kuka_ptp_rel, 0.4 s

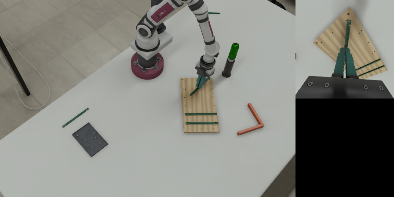R joints -18 28 128 -23 33 111, 291 66 58, -1 -13 -99, 100 3 -1, 4. Camera 769 -769 1345, -39 39 -83, 71 71 0

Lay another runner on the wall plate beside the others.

PTP_REL {A1 10.65, A2 5.74, A3 -11.05, A4 3.36, A5 8.81, A6 12.05}
GRIP(4.9)
